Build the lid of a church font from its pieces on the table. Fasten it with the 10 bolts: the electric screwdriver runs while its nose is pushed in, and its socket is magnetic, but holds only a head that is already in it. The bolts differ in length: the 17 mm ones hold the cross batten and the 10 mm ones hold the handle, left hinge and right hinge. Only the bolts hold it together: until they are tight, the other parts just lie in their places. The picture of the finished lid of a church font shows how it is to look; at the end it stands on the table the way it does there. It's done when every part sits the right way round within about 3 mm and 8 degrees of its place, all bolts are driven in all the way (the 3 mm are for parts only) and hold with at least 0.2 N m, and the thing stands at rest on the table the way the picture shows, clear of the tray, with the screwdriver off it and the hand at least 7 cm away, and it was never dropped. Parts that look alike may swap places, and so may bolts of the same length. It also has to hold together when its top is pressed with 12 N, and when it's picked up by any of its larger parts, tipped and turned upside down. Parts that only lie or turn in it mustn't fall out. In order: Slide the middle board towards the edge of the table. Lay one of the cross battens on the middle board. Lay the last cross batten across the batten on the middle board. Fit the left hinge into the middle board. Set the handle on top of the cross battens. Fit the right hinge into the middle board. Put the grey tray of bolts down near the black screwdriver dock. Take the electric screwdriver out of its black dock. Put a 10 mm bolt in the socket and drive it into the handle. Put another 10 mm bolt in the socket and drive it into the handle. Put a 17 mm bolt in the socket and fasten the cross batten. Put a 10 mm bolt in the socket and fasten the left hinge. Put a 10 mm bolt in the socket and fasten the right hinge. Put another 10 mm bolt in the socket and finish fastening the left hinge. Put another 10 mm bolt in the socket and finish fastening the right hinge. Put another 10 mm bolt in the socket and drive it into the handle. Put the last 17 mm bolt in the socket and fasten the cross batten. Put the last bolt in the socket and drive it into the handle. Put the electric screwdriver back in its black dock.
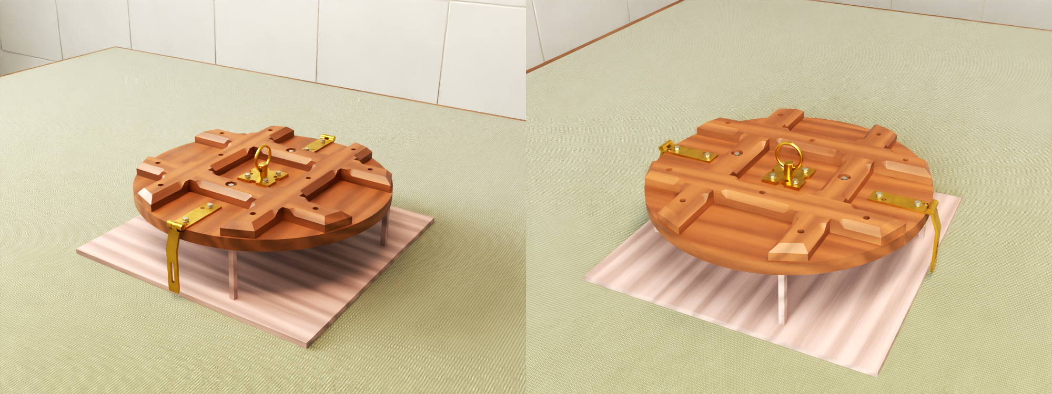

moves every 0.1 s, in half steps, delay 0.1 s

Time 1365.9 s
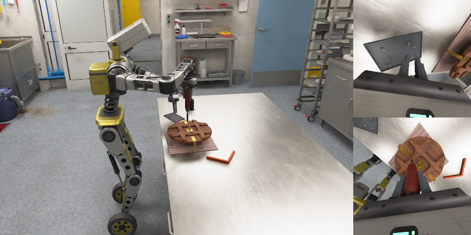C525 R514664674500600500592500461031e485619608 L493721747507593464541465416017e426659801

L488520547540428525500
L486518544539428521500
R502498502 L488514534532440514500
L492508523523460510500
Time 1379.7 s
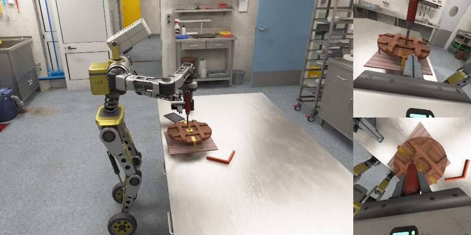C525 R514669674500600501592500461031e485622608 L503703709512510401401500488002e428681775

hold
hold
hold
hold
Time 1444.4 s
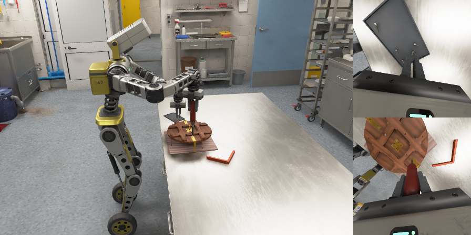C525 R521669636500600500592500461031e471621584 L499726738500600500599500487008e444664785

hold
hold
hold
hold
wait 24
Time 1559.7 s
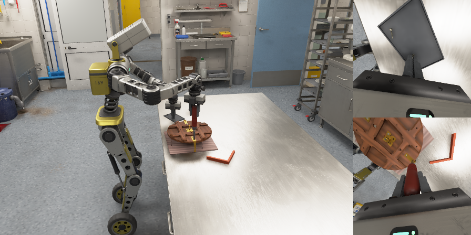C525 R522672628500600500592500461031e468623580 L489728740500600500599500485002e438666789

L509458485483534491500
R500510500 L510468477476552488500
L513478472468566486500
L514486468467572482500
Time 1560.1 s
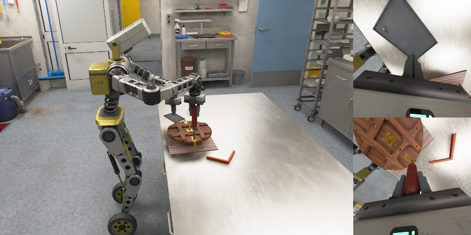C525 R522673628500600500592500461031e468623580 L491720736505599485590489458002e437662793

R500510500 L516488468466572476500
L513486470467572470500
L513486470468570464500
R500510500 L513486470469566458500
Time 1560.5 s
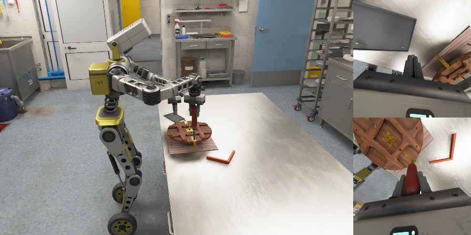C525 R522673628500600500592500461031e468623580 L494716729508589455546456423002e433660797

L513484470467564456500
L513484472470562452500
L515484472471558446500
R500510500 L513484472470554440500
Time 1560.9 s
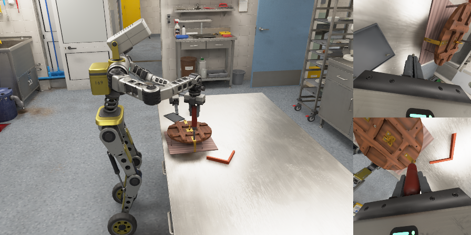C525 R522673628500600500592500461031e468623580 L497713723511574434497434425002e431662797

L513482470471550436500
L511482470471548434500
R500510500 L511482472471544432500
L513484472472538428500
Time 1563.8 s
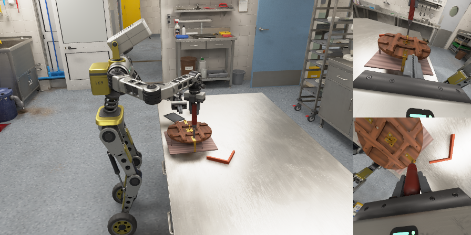C525 R522668629500600500592500461031e469621581 L503703709512510401401500488002e428681777

R481462584e532480538
R477474597
R474484603
R473490605
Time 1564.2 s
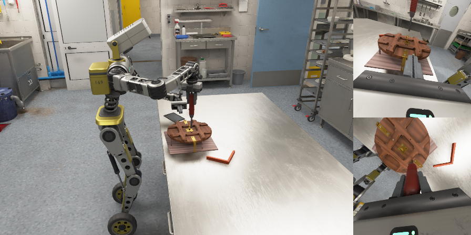C525 R518659645500600500592500461031e475617589 L503703709512510401401500488002e428680776

R475490605
R477490606e536488573
R478490604 Le498504500
R476488603
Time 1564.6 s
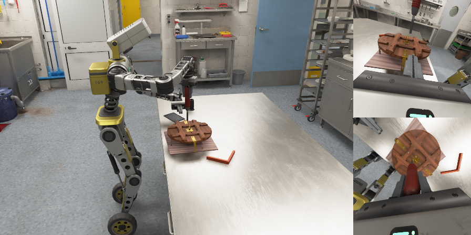C525 R513658668500600500592500461031e484616604 L503703709512510401401500488002e428680776

R476488603e522488583
R476488603
R476492599
R479494598
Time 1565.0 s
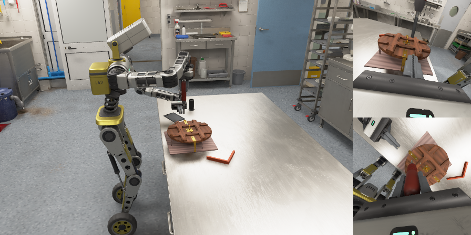C525 R507656693500600500592500461031e489614627 L503703709512510401401500488002e428680776

R483498582
R488504555
R493506525
R497506508
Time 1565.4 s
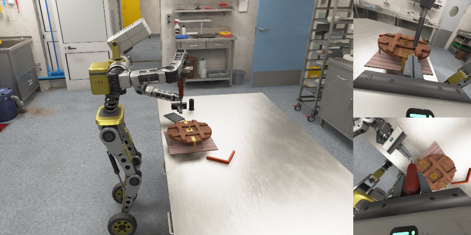C525 R504656708500600500592500461031e489613638 L503703709512510401401500488002e428680776

R500504502
hold
hold
hold
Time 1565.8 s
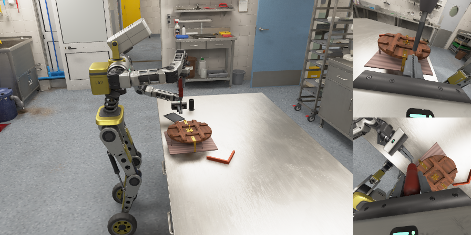C525 R504657709500600500592500461031e489614639 L503703709512510401401500488002e428680776

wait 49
R500502500
R498506502
R498508502e500498500
R500508500
R500508500
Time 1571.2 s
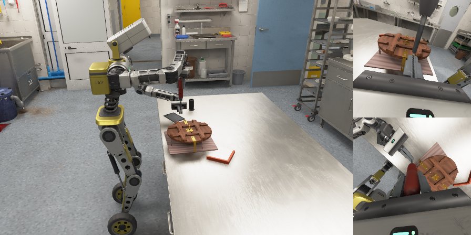C525 R503658709500600500592500461031e489614639 L503703709512510401401500488002e428680776

R498508500 L500498500
R498508500
R500508500
R500510498 L500496500
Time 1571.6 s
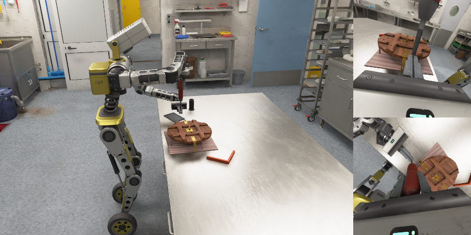C525 R503660709500600500592500461031e489615639 L503703709512511401401500488002e428680776

R500512500
R498512500
hold
hold
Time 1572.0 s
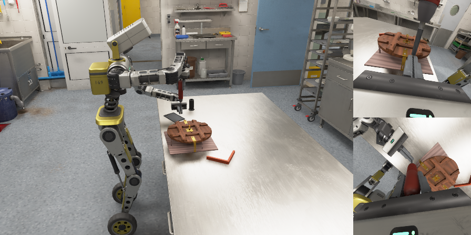C525 R503661709500600500592500461031e489616639 L503704709512511401401499488002e428680776

R500506498
R500502498
R500500498
R502498500
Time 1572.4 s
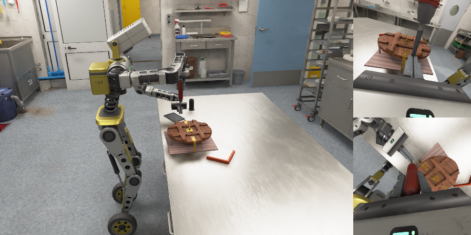C525 R503661709500600501592500461031e489616639 L503703709512511401401500488001e428680776

hold
hold
hold
hold
hold
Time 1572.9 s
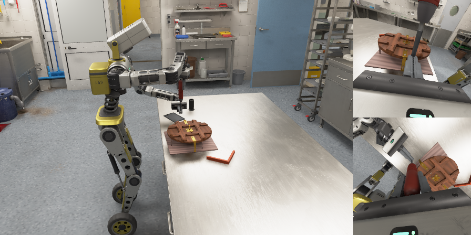C525 R504661709500600500592500461031e489616639 L503703709512511401401500488001e428680776

hold
hold
hold
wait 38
L500498500498500500514
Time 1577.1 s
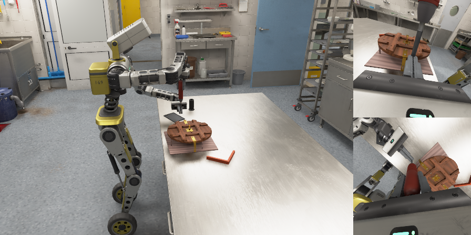C525 R504661709500600500592500461031e489616639 L503703709512511401401500488001e428680776

L500498500498500500513
hold
hold
hold
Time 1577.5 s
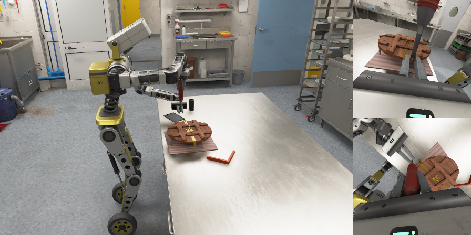C525 R504661709500600500592500461031e489616639 L504703709512510401401500488014e428680776

hold
L500502502
L498500514
R500494498 L495498530501500504500
R502488490 L490502545505496517500
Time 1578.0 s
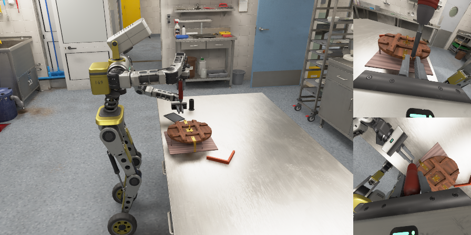C525 R504661709500600500592500461031e489616639 L503703711512510401401499488014e427680778

R508484479 L487506552508492534500
R517484450 L482512546513488553500
R526488423 L480516533516484568500
R529494404 L479520527517480576500
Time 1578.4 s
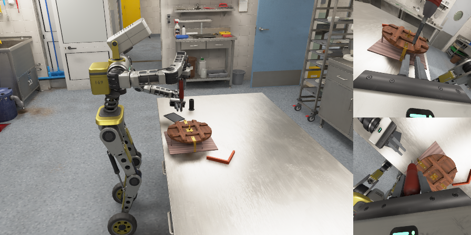C525 R505659704500600500592500461031e490615634 L501704720514519403404477482014e424676785

R530498398e489498411 L479520529517478578500
R530498398 L480520531515474576500e493466541
R532496398e480500419 L481520529517470574500
R532500398 L477522526518466572500e491474541
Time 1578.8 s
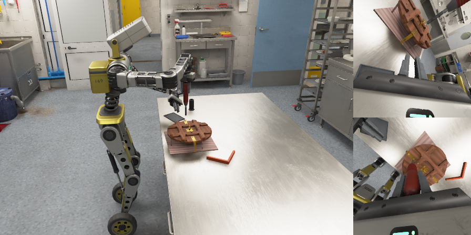C525 R513659680500600501592500461031e486616611 L495709727513541410441430460014e421667796

R532500402e473498432 L481514529518462570500
R525520419 L474520530518458570500e494472533
R520526443e481506460 L480514533519456566500
R510538467 L478522531519452566500e497476528
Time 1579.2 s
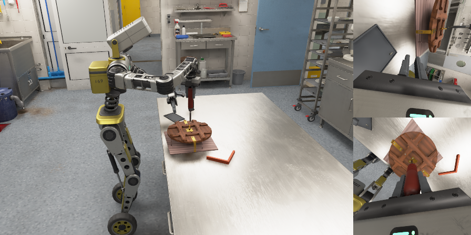C525 R519659662500600501592500461031e482617601 L492712732512557419489419442014e420661801

R506530487e495508491 L482516531520448560500
R501526496 L478522531520444558500
R502508500 L480514533519442556500
R498508500 L476518530519440554500
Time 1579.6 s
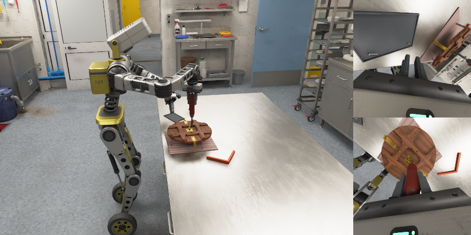C525 R520667658500600500592500461031e481620598 L487716739511573433547437439014e419654806

R500504500 L478518531520438550503
R500502500 L478518533520436546500
R500502500 L478518533521434542494
L478516533521434540500
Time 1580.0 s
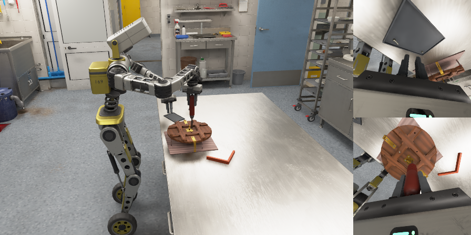C525 R520668658500600500592500461031e481621598 L482720746508585448588470464017e419650808

L479514527520438536500
L484510520516454527500
L490506512509472516500
R500498500 L495502505505486507500
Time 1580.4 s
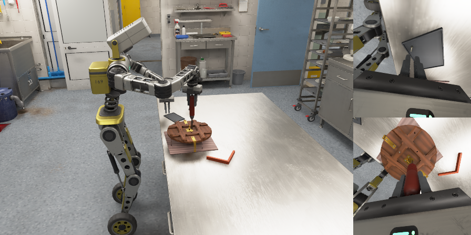C525 R520669658500600500592500461031e481621598 L478723752504593464600497503011e418649809

hold
hold
hold
hold
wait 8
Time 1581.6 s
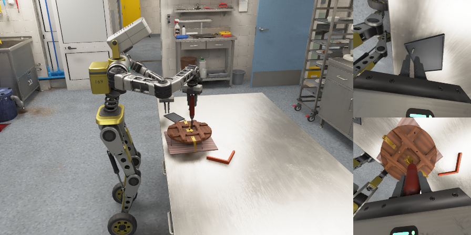C525 R520669658500600500592500461031e481621598 L478724752503594466600500509011e418649809

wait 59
L500504502
R500500500 L499510504
R500504500 L497516508500502500500
R498506500 L496518509500504500500
R498506498 L499518506
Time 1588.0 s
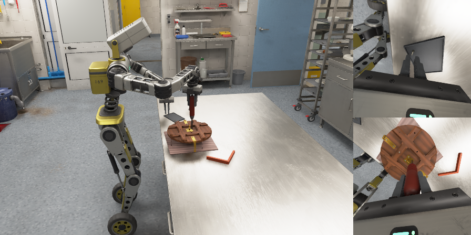C525 R520669658500600500592500461031e481621598 L477725753503594466600500509011e418650808

R498504498 L500514502
R498502500 L500510502
R498502502 L500508502500500500489
R500500502
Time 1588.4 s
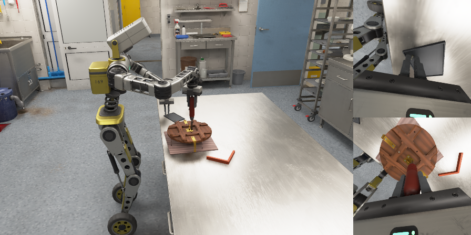C525 R520671657500600500592500461031e480622597 L477729754503594466600500507011e418651808

hold
hold
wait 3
L502500502
L506500503
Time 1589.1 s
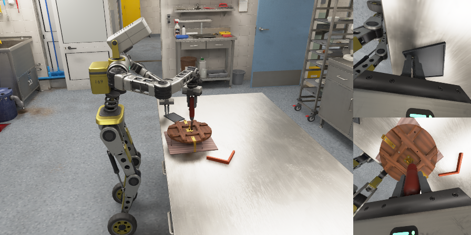C525 R520671657500600500592500461031e481622597 L477729754503594466600500507006e418651808

L509500506
L509500506
L507500505
L506502503500500500514
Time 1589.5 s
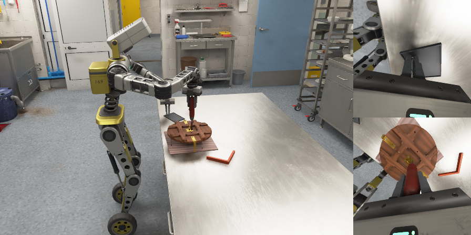C525 R520671657500600500592500461031e481622597 L479729755503594466600500507006e419651808

L504502503500500500504
hold
hold
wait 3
L498496500
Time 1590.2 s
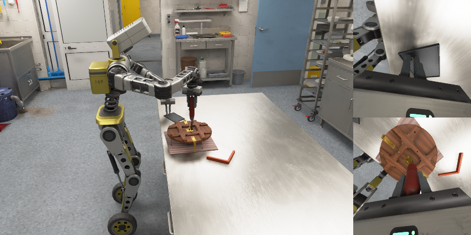C525 R520671657500600500592500461031e481622597 L480729756503594466600500507010e419651807

L498494500
L500490500508500501500
L500486498516500501500
L499486492530500503500
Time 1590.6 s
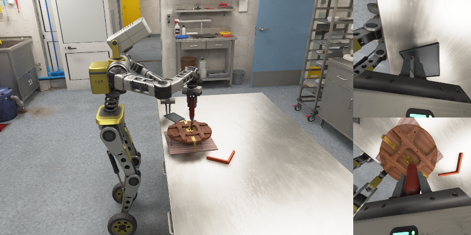C525 R520671658500600500592500461031e481622597 L479728756502595470600500507010e420651807

L499488492544500504503
L503490494540500503500
L503494496528500501500
L500498498514500500496
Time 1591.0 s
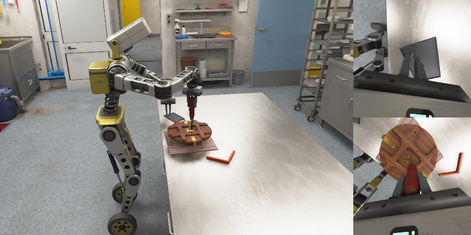C525 R520671657500600500592500461031e481622597 L480725754500600496600500507013e426653804

hold
hold
L500500500
hold
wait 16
